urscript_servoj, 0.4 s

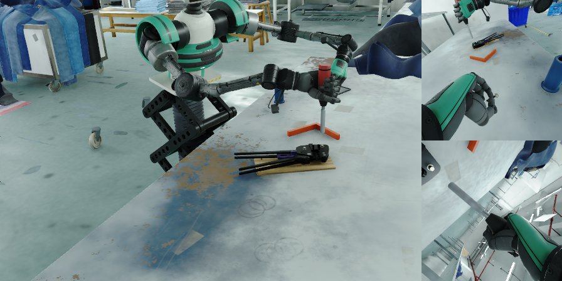R joints 71 12 -25 55 67 -36 -132, 841 -123 225, 99 -4 -10, 2 98 -19, 0, tips 37 65 102, 19 34 73, 5 32 73, -9 28 70, -21 27 69. L joints 63 59 -50 74 117 -81 -47, 522 294 58, -33 -27 -90, -52 85 -6, 0, tips 18 -41 106, 19 -54 107, 7 -45 63, -10 -43 56, -22 -42 51. Torso joints 177. Base. Camera 1503 -1265 720, -67 61 -43, 70 71 -9
servoj([1.2425, 0.2129, -0.4283, 0.9516, 1.1712, -0.6274, -2.3113]) # right
rq_move(255) # right
set_thumb([0.037, 0.065, 0.102]) # right
set_index([0.019, 0.034, 0.073]) # right
set_middle([0.005, 0.032, 0.073]) # right
set_ring([-0.009, 0.028, 0.070]) # right
set_little([-0.021, 0.027, 0.069]) # right
servoj([1.1001, 1.0301, -0.8733, 1.2854, 2.0383, -1.4096, -0.8206]) # left
rq_move(255) # left
set_thumb([0.018, -0.041, 0.106]) # left
set_index([0.019, -0.054, 0.107]) # left
set_middle([0.007, -0.045, 0.063]) # left
set_ring([-0.010, -0.043, 0.056]) # left
set_little([-0.022, -0.042, 0.051]) # left
set_torso([0.177])
set_base([0.000, 0.000, 0.0000])

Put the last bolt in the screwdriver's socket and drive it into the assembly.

servoj([1.2455, 0.2142, -0.4303, 0.9531, 1.1655, -0.6339, -2.2988]) # right
set_thumb([0.034, 0.072, 0.098]) # right
set_index([0.021, 0.044, 0.052]) # right
set_middle([0.005, 0.043, 0.055]) # right
set_ring([-0.010, 0.040, 0.050]) # right
set_little([-0.022, 0.041, 0.047]) # right
servoj([1.0519, 1.0150, -0.8650, 1.3709, 2.0764, -1.2588, -0.4948]) # left
set_thumb([0.021, -0.057, 0.095]) # left
set_index([0.023, -0.037, 0.095]) # left
set_middle([0.006, -0.045, 0.063]) # left
set_base([0.000, 0.000, -0.0004])
